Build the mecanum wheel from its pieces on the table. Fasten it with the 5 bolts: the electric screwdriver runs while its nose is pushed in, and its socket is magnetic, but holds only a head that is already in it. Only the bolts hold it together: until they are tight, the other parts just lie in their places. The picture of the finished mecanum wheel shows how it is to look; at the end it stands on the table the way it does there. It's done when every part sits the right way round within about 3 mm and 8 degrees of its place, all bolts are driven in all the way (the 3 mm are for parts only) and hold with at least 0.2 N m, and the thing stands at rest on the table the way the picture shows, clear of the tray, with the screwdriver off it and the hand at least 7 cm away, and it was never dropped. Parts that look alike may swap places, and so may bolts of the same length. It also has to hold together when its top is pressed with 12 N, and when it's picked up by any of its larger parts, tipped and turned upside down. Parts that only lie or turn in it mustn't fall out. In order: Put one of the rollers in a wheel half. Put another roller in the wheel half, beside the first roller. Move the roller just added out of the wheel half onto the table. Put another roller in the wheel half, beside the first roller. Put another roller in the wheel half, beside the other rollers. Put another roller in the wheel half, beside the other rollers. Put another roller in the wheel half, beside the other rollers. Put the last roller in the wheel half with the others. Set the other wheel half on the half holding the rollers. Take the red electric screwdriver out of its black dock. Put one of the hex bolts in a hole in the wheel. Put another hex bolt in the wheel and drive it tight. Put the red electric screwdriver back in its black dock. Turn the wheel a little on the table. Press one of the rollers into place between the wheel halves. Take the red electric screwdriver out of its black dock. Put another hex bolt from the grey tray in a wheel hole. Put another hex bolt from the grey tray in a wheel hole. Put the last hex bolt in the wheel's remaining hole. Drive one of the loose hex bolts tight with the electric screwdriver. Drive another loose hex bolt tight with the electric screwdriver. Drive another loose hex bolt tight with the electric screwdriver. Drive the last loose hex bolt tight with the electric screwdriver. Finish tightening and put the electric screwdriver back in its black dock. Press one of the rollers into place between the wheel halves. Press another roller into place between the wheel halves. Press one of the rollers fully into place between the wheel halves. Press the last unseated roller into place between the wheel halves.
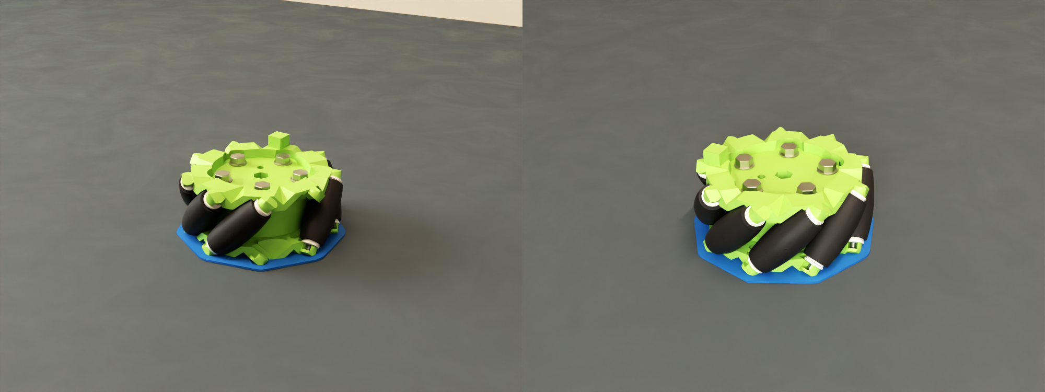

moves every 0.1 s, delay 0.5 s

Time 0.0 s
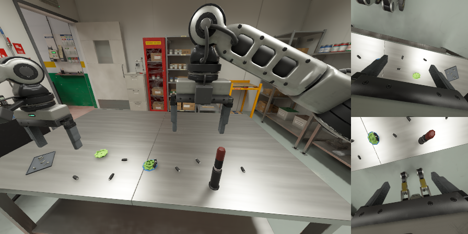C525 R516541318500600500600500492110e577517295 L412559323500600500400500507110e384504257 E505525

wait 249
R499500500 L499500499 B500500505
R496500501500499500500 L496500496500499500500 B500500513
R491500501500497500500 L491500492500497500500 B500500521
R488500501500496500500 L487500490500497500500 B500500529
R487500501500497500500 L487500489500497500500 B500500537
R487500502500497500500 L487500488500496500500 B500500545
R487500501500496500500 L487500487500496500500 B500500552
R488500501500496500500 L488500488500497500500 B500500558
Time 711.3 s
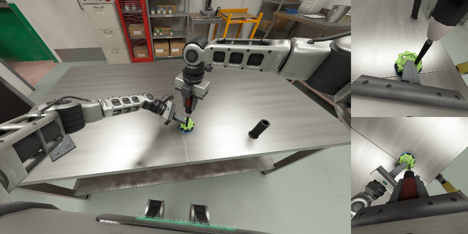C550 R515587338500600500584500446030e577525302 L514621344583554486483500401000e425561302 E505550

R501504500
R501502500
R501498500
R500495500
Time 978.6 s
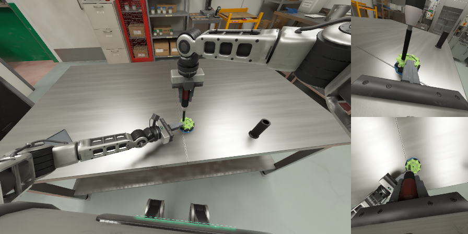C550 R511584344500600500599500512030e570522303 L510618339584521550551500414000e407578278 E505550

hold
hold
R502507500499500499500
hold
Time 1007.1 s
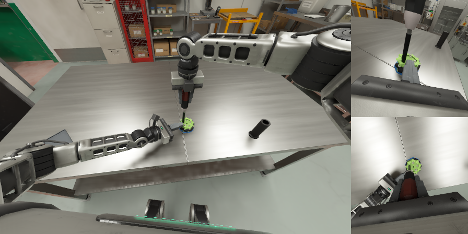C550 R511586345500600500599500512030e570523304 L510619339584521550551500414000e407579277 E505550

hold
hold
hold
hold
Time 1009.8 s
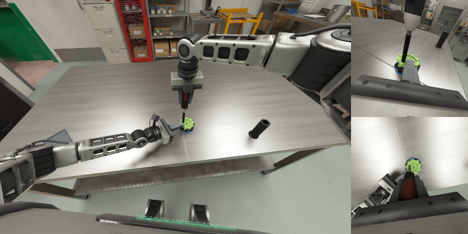C550 R511587345500600500599500511030e570524304 L510619339584521550551500414000e407579278 E505550

R502487492e504490498
R502494489
R503498489
R503500491
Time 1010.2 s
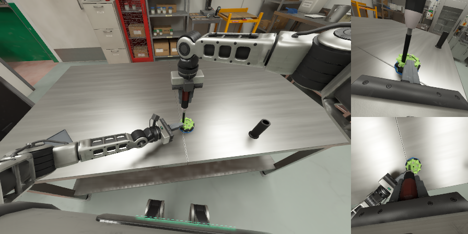C550 R511585345500600500599500512030e570523303 L510619339584521550551500414000e407578277 E505550

R501501496
R500501499
hold
hold
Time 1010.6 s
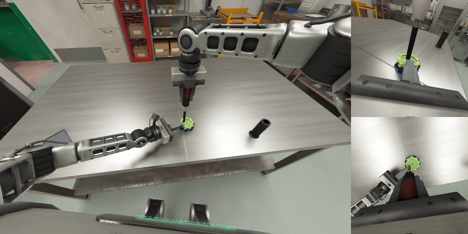C550 R512581341500600500599500512030e573519302 L510618339584521550551500414000e407579277 E505550

hold
hold
hold
hold
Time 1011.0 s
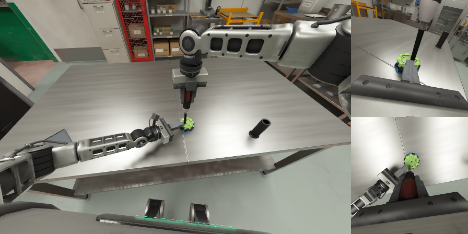C550 R513581339500600500599500512030e574519302 L510618339584521550551500414000e407579277 E505550

hold
hold
hold
hold
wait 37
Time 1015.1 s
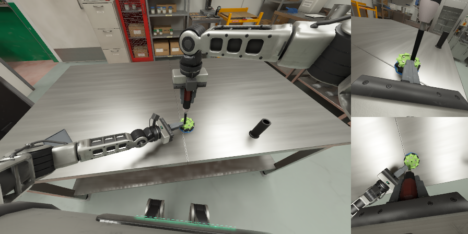C550 R513581339500600500599500512030e574519302 L510618339584521550551500414000e407579277 E505550

R501501499
R501503499
R501504500
R500504500
R500504500
R500505500
R500507500
R500507500
R500507501
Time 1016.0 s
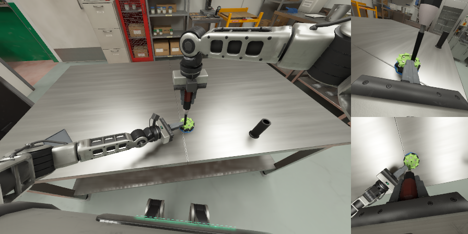C550 R513582339500600500599500512030e574520302 L510618339584521550551500414000e407579277 E505550

hold
R502507499
hold
hold
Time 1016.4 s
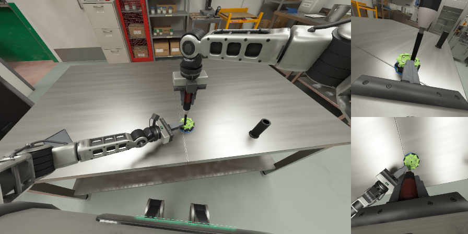C550 R513583339500600500599500512030e574521302 L510618339584521550551500414000e407579277 E505550

hold
hold
hold
R501505500
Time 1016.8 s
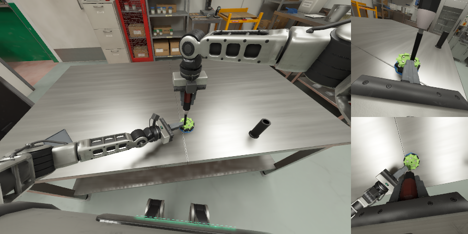C550 R513584340500600500599500512030e574521303 L510618339584521550551500414000e407579277 E505550

hold
R501505500
hold
R501505500
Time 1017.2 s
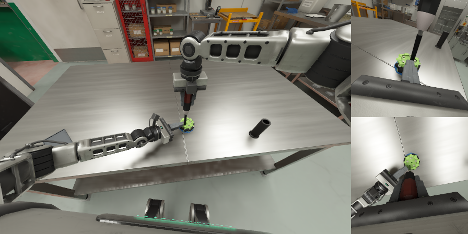C550 R513584340500600500599500512030e574521302 L510618339584521550551500414000e407579277 E505550

hold
R500505500500500499500
R500505499
R501506499
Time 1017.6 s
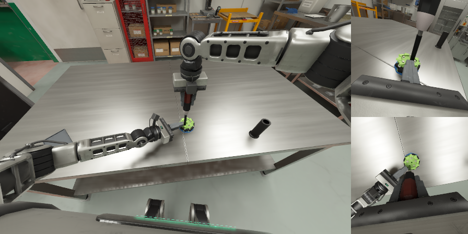C550 R513585340499600500599501512030e574521302 L510618339584521550551500414000e407579277 E505550

hold
hold
hold
hold
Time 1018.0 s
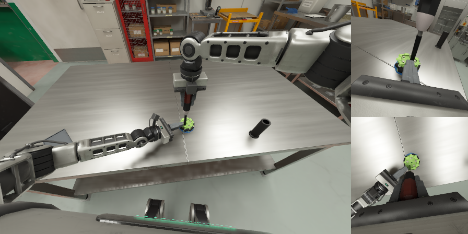C550 R513585340500600500599500512030e574521303 L510618339584521550551500414000e407579277 E505550

hold
hold
R501506500
hold
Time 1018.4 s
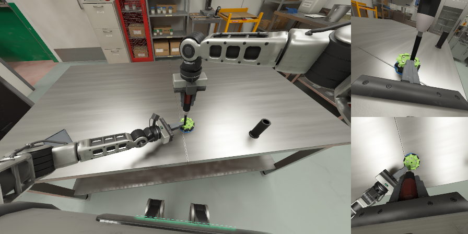C550 R513585340500600500599500512030e574521302 L510618339584521550551500414000e407579277 E505550

hold
hold
hold
hold
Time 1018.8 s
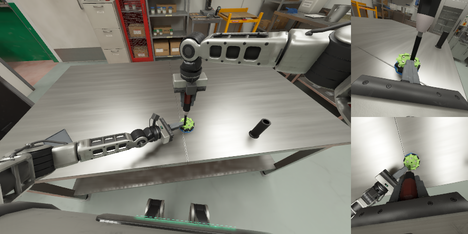C550 R513585340500600500599500512030e574522302 L510618339584521550551500414000e407579277 E505550

R501506500
hold
hold
hold
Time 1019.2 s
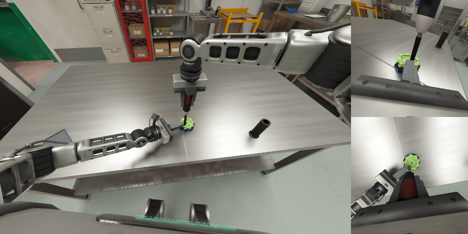C550 R513585340500600500599500512030e574522302 L510618339584521550551500414000e407579277 E505550

hold
hold
hold
R501505500
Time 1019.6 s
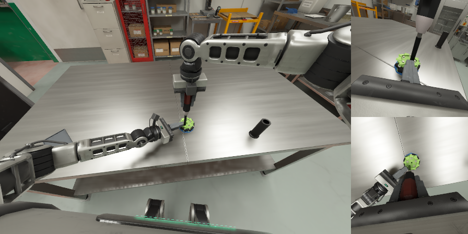C550 R513586340500600500599500512030e574522303 L510618339584521550551500414000e407579277 E505550

hold
hold
hold
hold
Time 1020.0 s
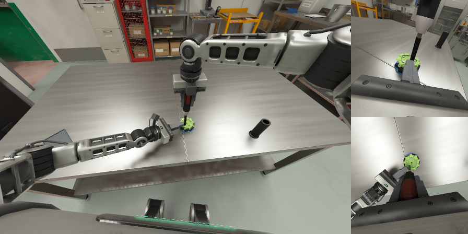C550 R513586340500600500599500512030e574522303 L510618339584521550551500414000e407579277 E505550

hold
hold
hold
R501505500
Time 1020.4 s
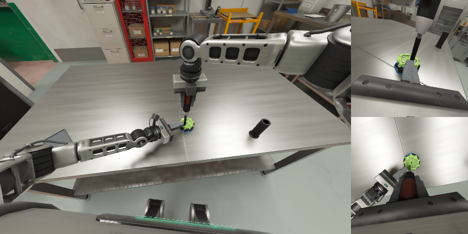C550 R513586340500600500599500513030e574522303 L510618339584521550551500414000e407579277 E505550

R501506500
hold
hold
hold
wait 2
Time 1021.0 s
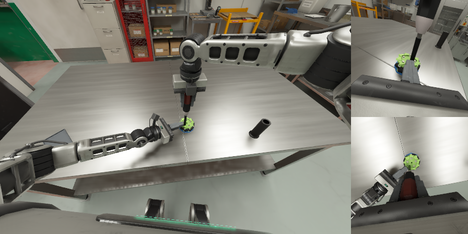C550 R513586340500600500599500512030e574522303 L510618339584521550551500414000e407579277 E505550

hold
hold
hold
hold
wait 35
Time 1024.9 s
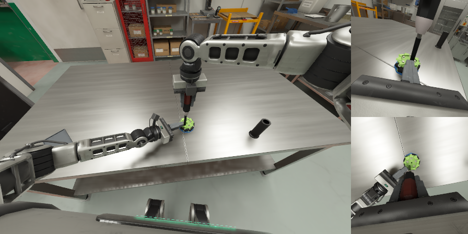C550 R513586340500600500599500512030e574522303 L510618339584521550551500414000e407579277 E505550

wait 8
R501504500
R501501500
R501497500
R501494500
R502491501
R504486502
R508489505
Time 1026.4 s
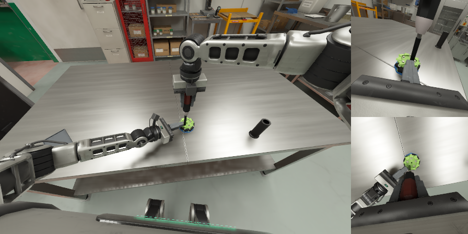C550 R513586340500600500599500512030e574522303 L510618339584521550551500414000e407579277 E505550

R512494508e505495498
R514498509
R514500508
R510501506
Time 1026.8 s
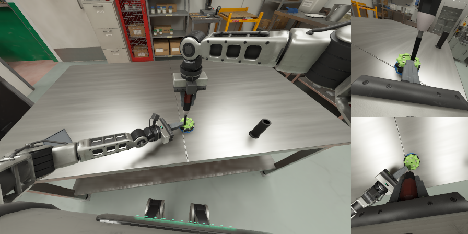C550 R513584339500600500599500512030e575521302 L510618339584521550551500414000e407579277 E505550

R506501504
hold
hold
hold
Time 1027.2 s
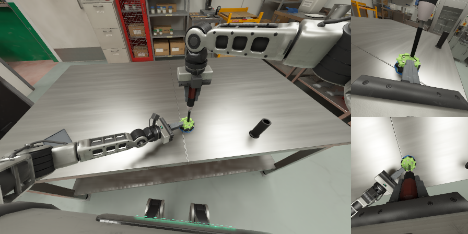C550 R518580343500600500599500512030e576519301 L510617339584521550551500414000e407579277 E505550

hold
hold
hold
hold
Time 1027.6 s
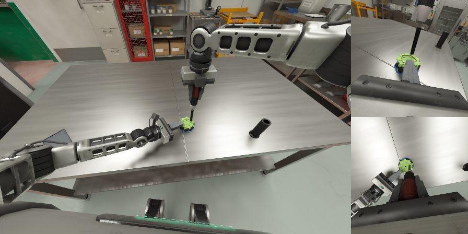C550 R521581344500600500599500512030e578520301 L510617339584521550551500414000e407579277 E505550

hold
hold
hold
hold
